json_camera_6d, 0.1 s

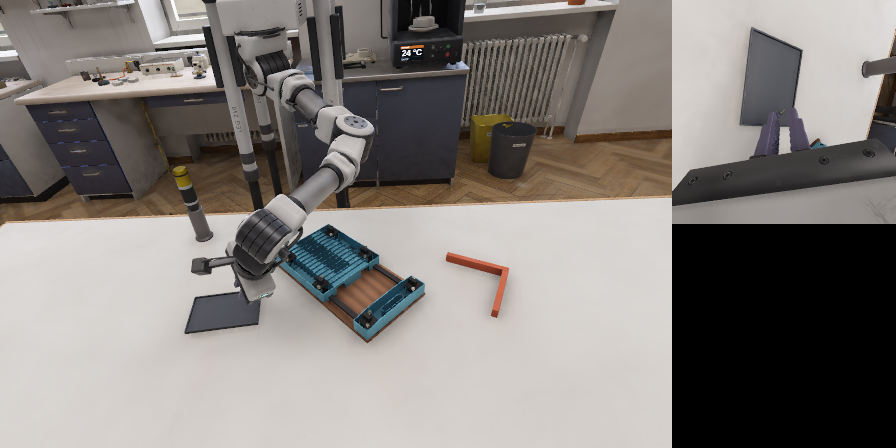R -188 128 716, -35 49 80, -46 -83 31, 14. Base. Camera 573, -8 -81 -58
{"arm": {"position": [-0.188, 0.128, 0.716], "rotation": [-0.816, 0.257, -0.518, -0.459, -0.833, 0.309], "gripper": 0.014}, "base": [0.000, 0.000, 0.000]}

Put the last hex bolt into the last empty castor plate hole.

{"arm": {"position": [-0.182, 0.132, 0.718], "rotation": [-0.900, -0.013, -0.435, -0.181, -0.897, 0.402], "gripper": 0.014}, "base": [0.000, 0.000, 0.000]}
